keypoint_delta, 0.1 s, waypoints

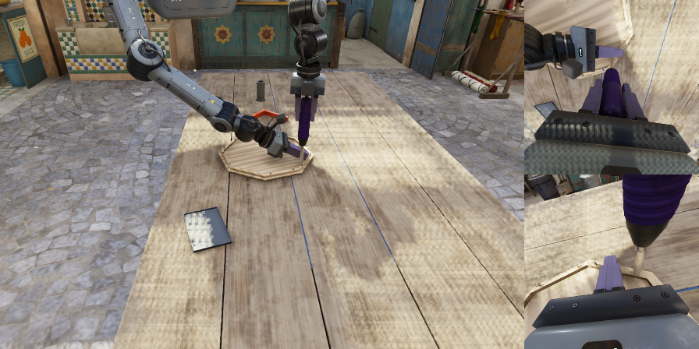R 143 558 997, 90 45 -1, -1 0 -100, 0. L 131 403 958, 0 100 0, 100 0 -9, 34. Base. Camera 595, 0 54 84, 100 -1 0

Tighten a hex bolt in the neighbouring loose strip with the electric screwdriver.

R498503501499504500499504500 L499503501468499502533499497 B500500500
